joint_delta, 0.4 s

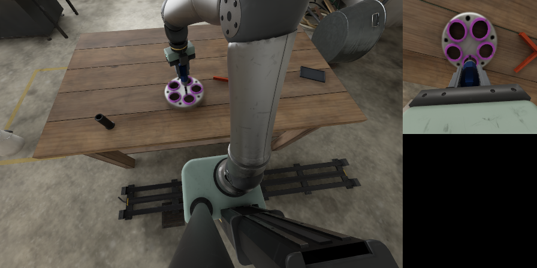R joints -14 19 6 101 -2 61 1, 504 159 178, 1 0 -100, 34 -94 0, 33. Torso joints 403. Base. Camera -9 142 631, 40 -5 -91, -13 -99 0

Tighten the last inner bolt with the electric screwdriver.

R500502499506498491501490 B500500500
